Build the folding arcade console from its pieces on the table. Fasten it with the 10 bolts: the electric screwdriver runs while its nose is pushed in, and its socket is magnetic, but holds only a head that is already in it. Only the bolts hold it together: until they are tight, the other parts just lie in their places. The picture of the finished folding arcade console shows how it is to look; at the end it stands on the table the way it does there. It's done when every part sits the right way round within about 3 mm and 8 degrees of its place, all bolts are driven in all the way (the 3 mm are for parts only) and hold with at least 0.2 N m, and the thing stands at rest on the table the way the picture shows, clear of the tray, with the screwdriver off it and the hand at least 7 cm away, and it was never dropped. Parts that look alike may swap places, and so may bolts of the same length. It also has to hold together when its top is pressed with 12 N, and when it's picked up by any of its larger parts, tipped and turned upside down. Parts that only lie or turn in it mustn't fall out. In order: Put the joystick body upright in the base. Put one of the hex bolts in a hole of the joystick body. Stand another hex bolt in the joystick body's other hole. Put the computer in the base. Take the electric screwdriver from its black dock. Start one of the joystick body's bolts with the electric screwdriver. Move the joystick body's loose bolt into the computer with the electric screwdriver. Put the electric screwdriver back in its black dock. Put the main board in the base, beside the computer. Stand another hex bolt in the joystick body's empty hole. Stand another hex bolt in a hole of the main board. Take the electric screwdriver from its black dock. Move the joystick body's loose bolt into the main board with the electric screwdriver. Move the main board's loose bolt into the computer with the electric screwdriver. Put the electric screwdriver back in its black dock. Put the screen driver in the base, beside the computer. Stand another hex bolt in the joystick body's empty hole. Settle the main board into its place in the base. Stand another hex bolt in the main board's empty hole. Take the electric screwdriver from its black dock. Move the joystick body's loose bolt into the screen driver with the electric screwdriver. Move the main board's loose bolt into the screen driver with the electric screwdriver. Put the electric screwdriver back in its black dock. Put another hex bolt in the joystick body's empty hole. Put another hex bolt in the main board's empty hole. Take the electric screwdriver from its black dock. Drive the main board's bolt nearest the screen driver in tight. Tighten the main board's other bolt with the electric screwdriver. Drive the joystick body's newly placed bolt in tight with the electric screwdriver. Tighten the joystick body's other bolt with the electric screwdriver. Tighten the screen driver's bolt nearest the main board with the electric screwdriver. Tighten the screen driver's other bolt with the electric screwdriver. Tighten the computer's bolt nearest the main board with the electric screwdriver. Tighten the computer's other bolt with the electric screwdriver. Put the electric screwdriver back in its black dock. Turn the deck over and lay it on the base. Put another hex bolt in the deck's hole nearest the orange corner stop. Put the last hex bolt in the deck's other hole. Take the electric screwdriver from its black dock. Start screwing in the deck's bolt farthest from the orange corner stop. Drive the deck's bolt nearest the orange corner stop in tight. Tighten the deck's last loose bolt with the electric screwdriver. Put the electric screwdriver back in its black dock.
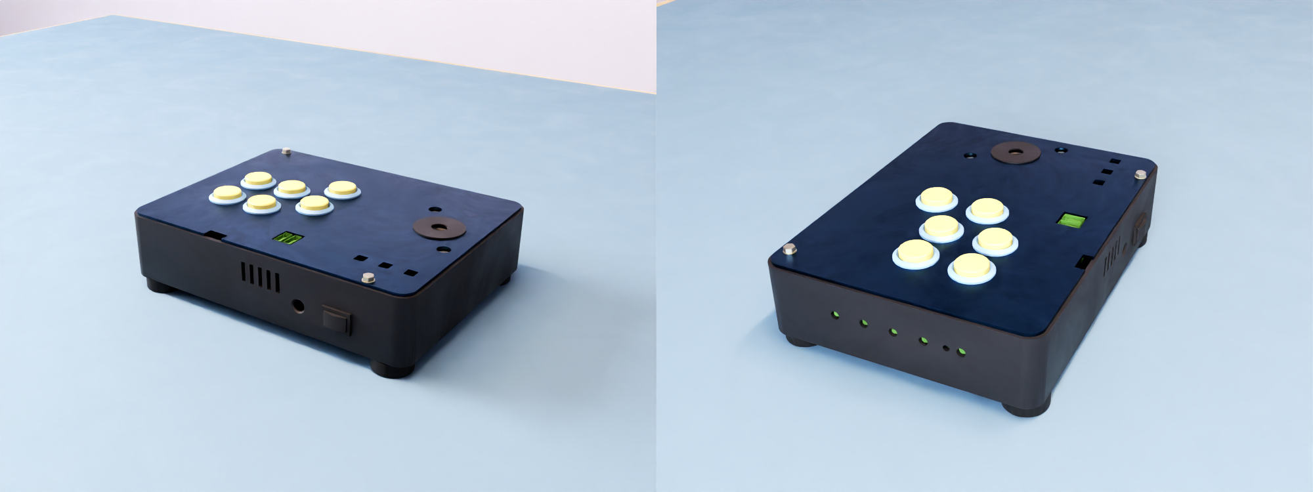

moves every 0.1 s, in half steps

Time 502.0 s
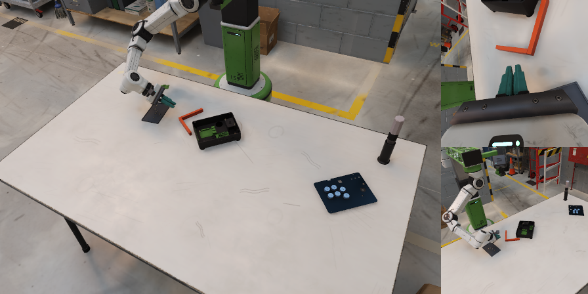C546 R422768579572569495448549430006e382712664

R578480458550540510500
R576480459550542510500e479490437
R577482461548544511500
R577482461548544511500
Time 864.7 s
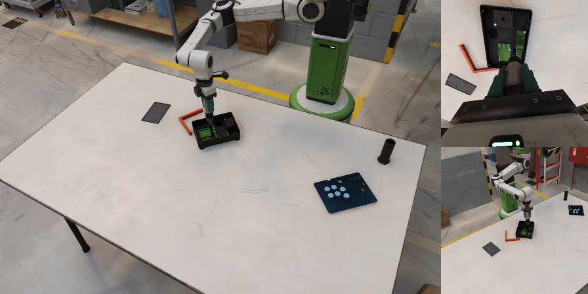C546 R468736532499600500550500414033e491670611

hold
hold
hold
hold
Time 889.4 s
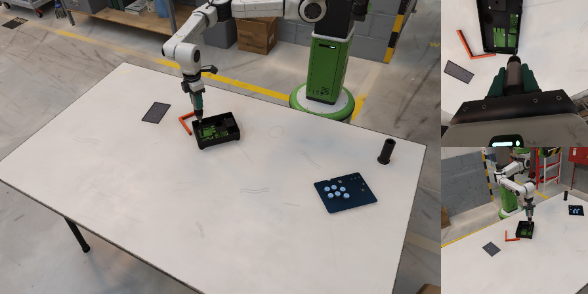C546 R459722522500600499551500414033e488659599

hold
hold
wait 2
R500500500
R501514502
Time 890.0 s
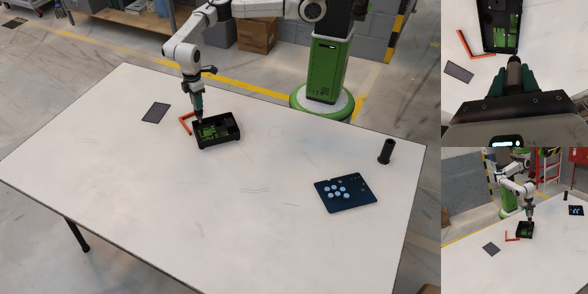C546 R459723522499600499551500414033e488659599

R501528502
R501538502
R501540502
R500532500
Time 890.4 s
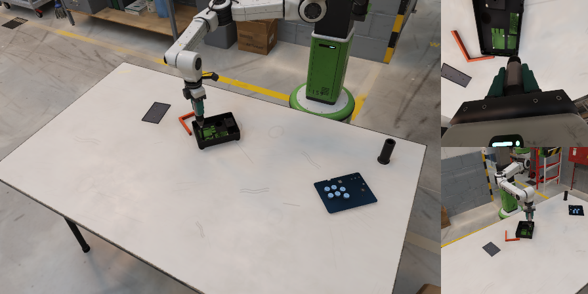C546 R459731522500600500551500414033e488663599

R499518498
R501508497
hold
R500500500
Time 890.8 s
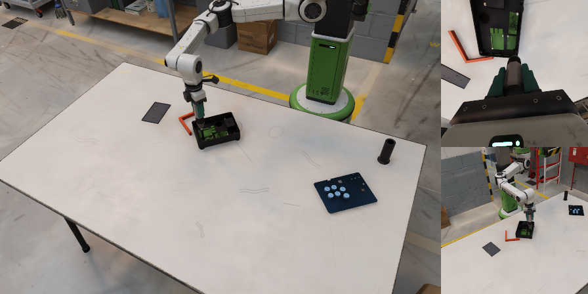C546 R459733522500600499551500414033e488665599

hold
hold
R500498500
R500500500
hold
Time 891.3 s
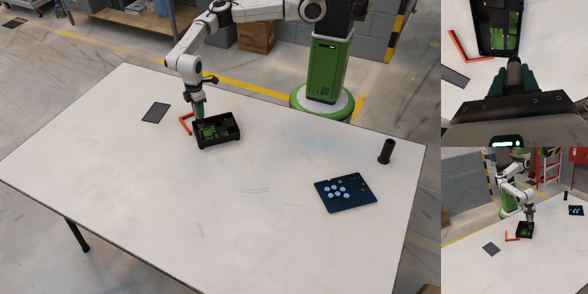C546 R459734522500600499551500414033e488665599

R500500500
hold
R502500499
hold
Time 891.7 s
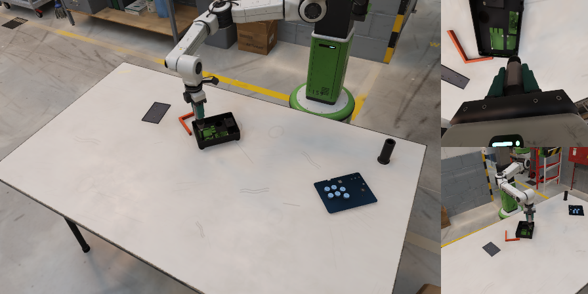C546 R459735522500600499551500414033e488665599

R500498500
hold
hold
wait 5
R502498499
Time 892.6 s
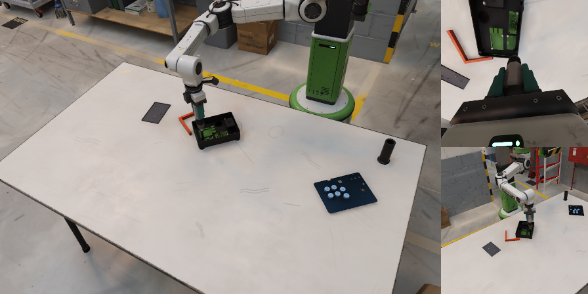C546 R459735522500600499551500414033e488665598

hold
R502500499
R501500502
hold
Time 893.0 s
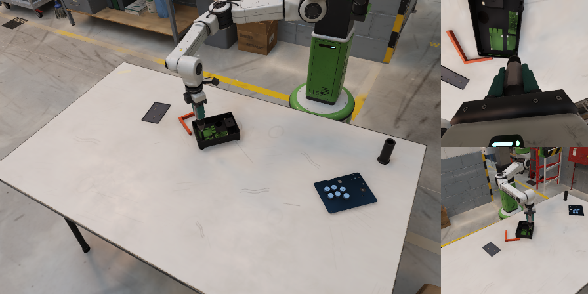C546 R459735522500600499551500414033e488666598

hold
R500498500
R500500500
hold
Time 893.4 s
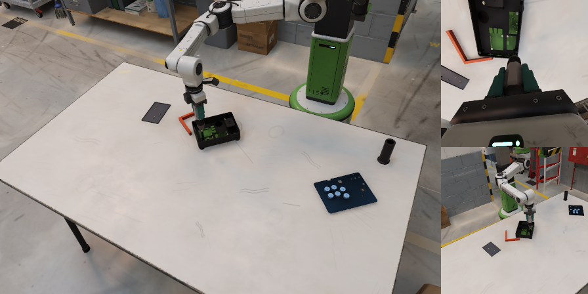C546 R459735522499600499551500414033e488666598

hold
hold
hold
hold
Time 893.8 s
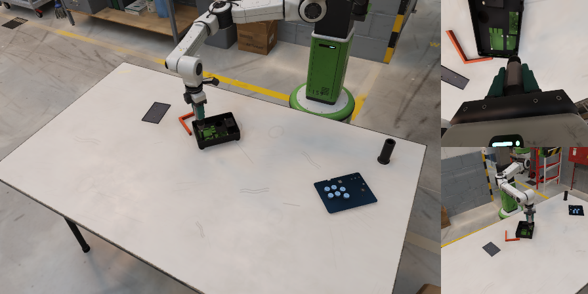C546 R459735522499600499551500414033e488666598

hold
hold
R500502500
R500504500
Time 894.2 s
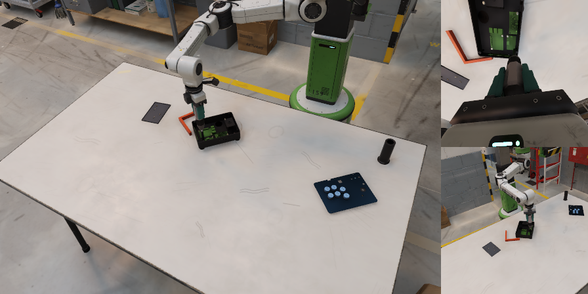C546 R459736522500600499551500414033e488666598

hold
R500504500
R500506500
hold
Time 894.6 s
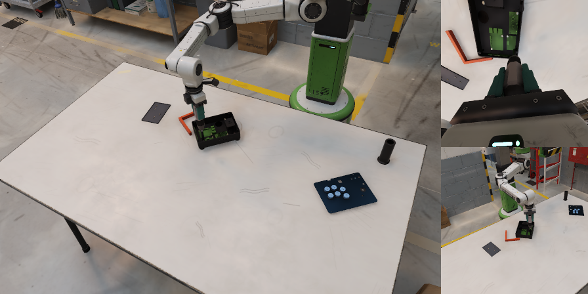C546 R459736521500600500551500414033e488666598

hold
R501504502
hold
hold
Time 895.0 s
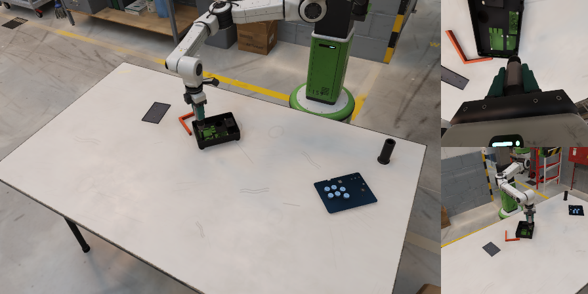C546 R459736522499600499551500414033e488666598

R500506500
hold
hold
hold
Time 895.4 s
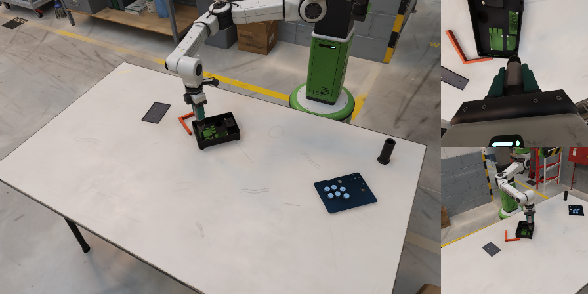C546 R459736522500600499551500414033e488666598

R501500502
hold
R501500502
R500500500
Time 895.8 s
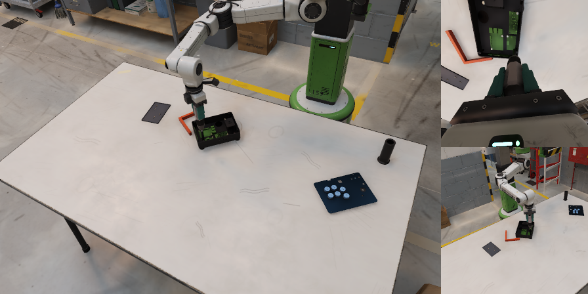C546 R459736522499600499551500414033e488666599

hold
hold
hold
hold
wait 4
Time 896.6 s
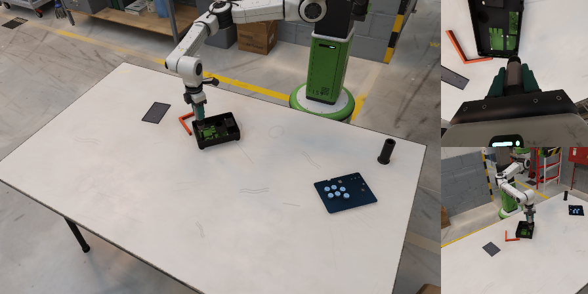C546 R459736522500600499551500414033e488666598

hold
hold
hold
hold
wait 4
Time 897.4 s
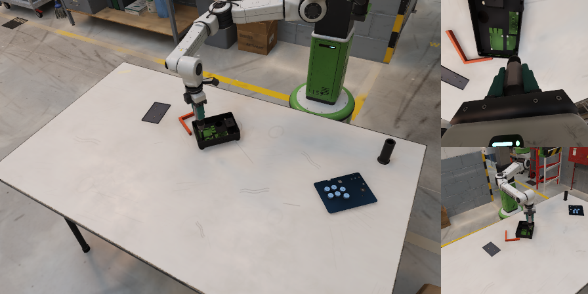C546 R459736522500600499551500414033e488666598

hold
hold
hold
hold
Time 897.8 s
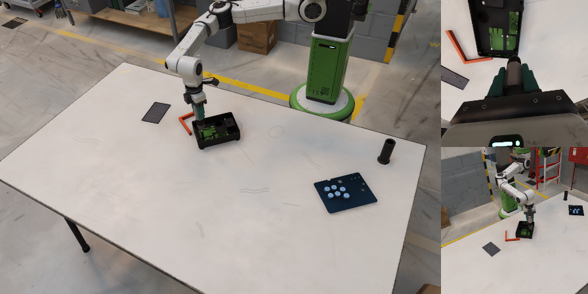C546 R459736522500600499551500414033e488666598

hold
hold
hold
hold
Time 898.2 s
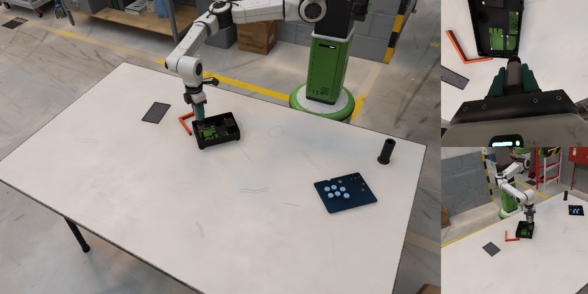C546 R459736522500600499551500414033e488666598

hold
hold
hold
hold
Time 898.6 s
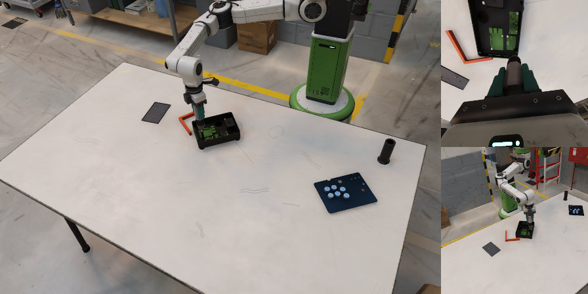C546 R459736522500600499551500414033e488666598

hold
hold
hold
hold
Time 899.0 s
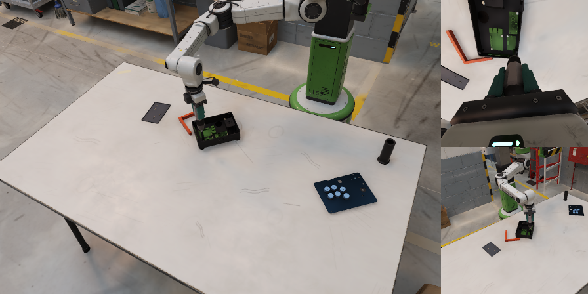C546 R459736522500600499551500414033e488666598

hold
hold
hold
hold
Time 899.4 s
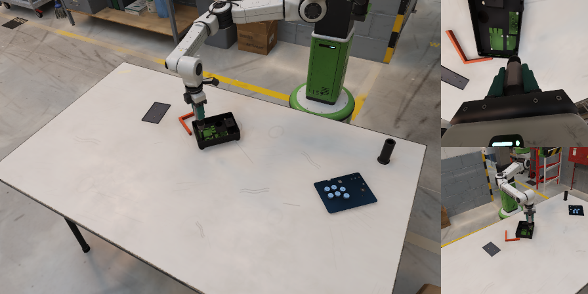C546 R459736522500600499551500414033e488666598

hold
hold
hold
hold
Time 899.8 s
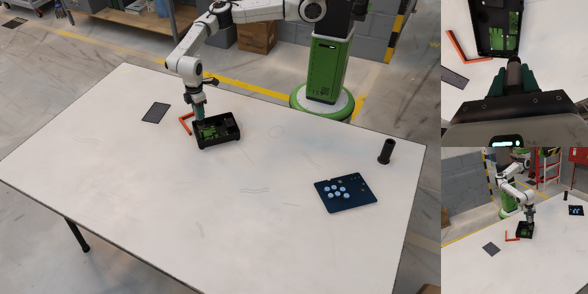C546 R459736522500600499551500414033e488666598

hold
hold
hold
hold
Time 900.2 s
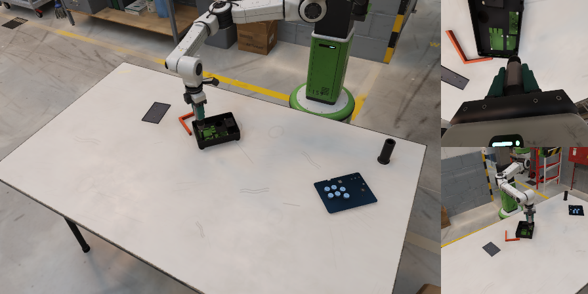C546 R459736522500600499551500414033e488666598

hold
hold
hold
hold
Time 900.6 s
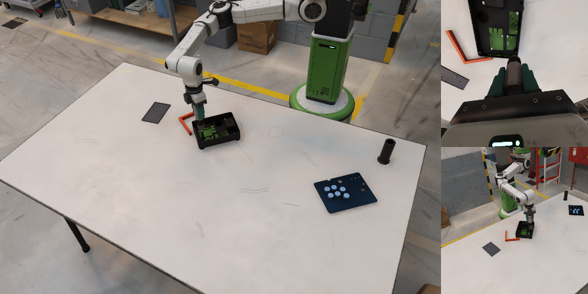C546 R459736522500600499551500414033e488666598

hold
hold
hold
hold
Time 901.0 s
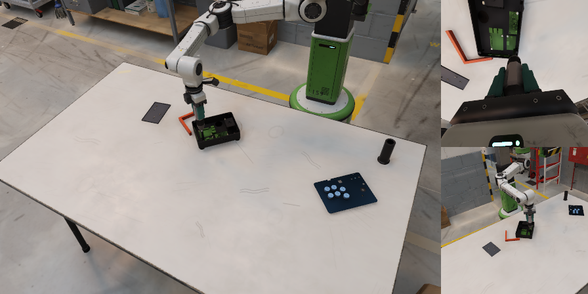C546 R459736522500600499551500414033e488666598

hold
hold
hold
hold
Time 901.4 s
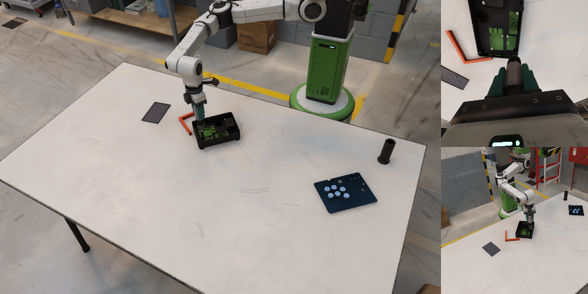C546 R459736522500600499551500414033e488666598

hold
hold
hold
hold
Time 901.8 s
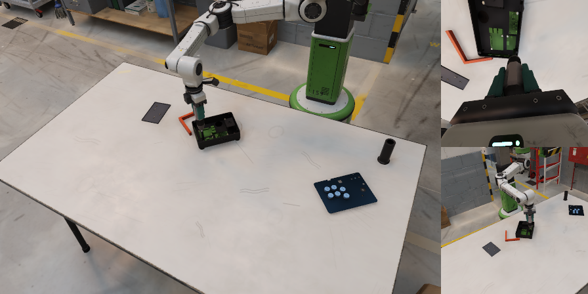C546 R459736522500600499551500414033e488666598

hold
hold
hold
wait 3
R501502502e500510500
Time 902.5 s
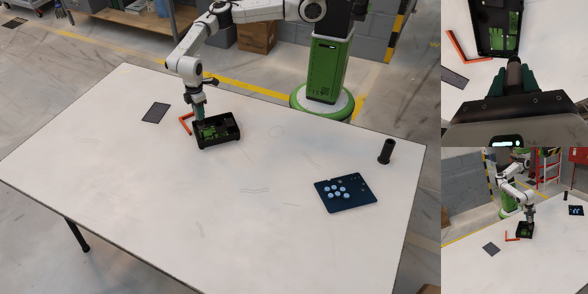C546 R459736522500600499551500414033e488666598

R502504504498500501500
R503502510496500500500
R505502518490500503500
R510504529482500505500
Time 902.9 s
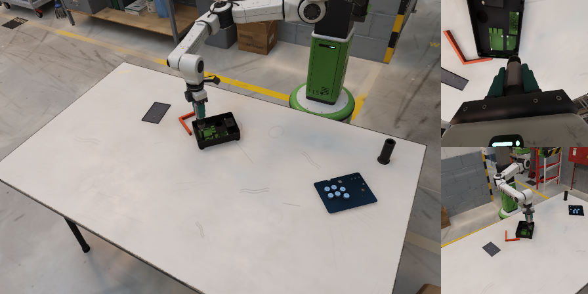C546 R459736524498600493551495414033e489668603

R510506538476500506500
R511508544472500507500
R511510544472500507500
R511514544470500506500
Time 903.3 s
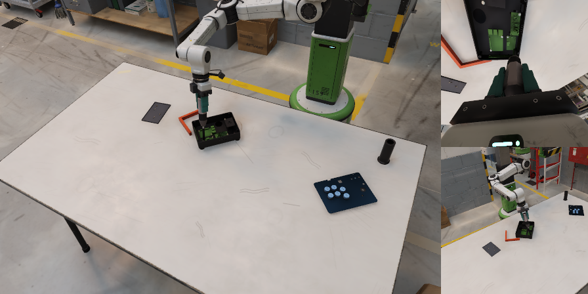C546 R462737533492596472552480417033e496674623

R511516539474500506500
R511514530479500506500
R507510519486500503500
R503504510
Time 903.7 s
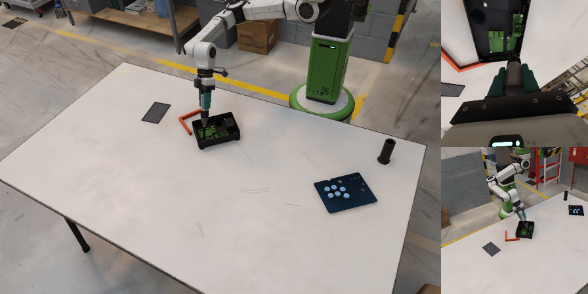C546 R463740539489590458552470420033e505683637

R501500502
R501496502
R502492504
R501488506
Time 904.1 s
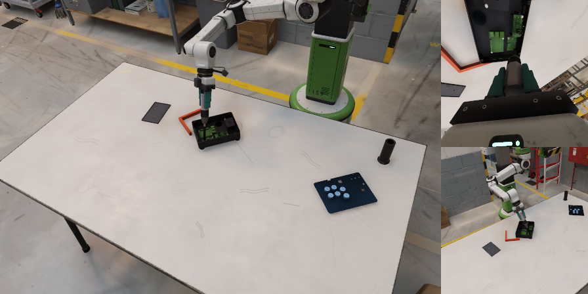C546 R464739540489591459552470420033e506683638

R502480508
R504470512
R512456514
R522440513499504498500
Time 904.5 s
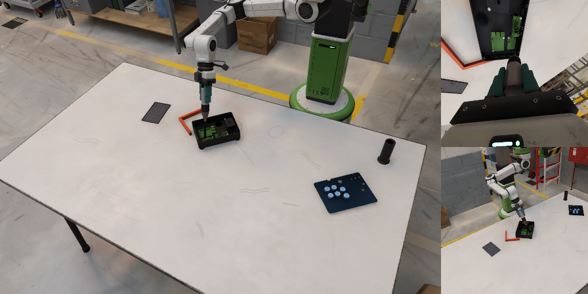C546 R465732542489591459552470420033e506679640

R540438504500508496500
R561450487502514495500
R578464472503518492500e488476490
R587466460504520489500
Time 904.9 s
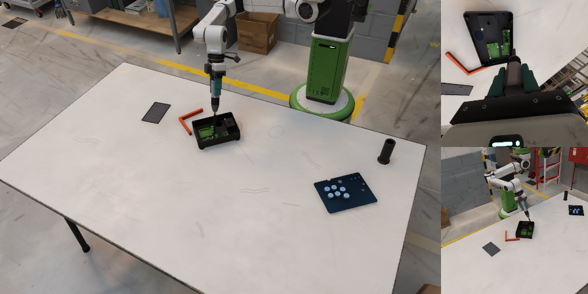C546 R479722539489592462541469414033e506672642

R593466457504520489500
R593468457504520489500
R592470460504522489500
R594468459504522489500e467478443
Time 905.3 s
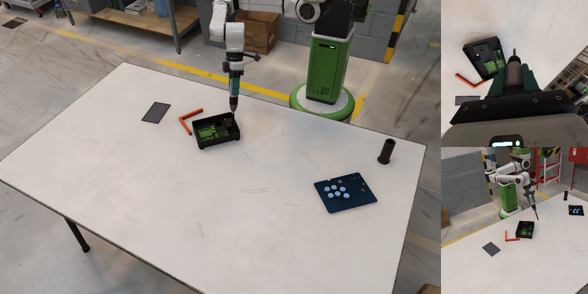C546 R499716530491594467525470408033e499665633

R594466459504522489500
R592466456503522492500
R594468455503522492500
R594468455504522491500
